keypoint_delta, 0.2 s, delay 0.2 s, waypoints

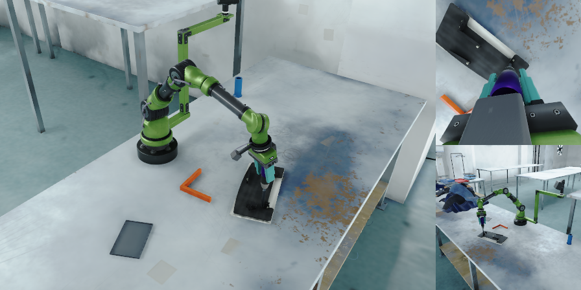R 182 839 1062, 21 97 12, 53 -1 -85, 42. Camera 1005, 2 56 83, 100 -3 0

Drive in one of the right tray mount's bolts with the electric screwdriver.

R501501501503501490492501507
